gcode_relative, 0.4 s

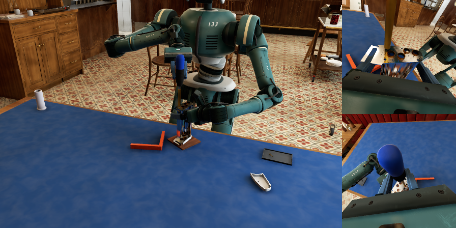R 432 35 307, 67 39 -64, 50 -87 0, 34. L 406 47 136, -44 -83 -34, -89 46 1, 100. Base. Camera 1423 457 670, -81 -37 -44, -42 91 1

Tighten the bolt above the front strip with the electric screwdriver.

T1 G91 G1 X0.0 Y0.0 Z0.0 A0.0 B0.0 C0.0 S0.2
